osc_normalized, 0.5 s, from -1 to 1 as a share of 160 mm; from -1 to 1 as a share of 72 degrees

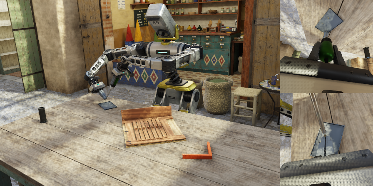R 391 -331 62, 0 71 -71, 100 0 0, 2. L 389 -223 193, 0 -58 -81, 100 0 1, 36. Base. Camera 1705 1019 677, -75 -59 -30, -60 80 -6

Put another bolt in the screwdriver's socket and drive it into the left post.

[0.000, 0.000, 0.006, 0.000, 0.000, 0.000, 0.99, 0.003, -0.028, -0.033, 0.000, 0.000, 0.000, 0.53, 0.000, 0.000, 0.000]
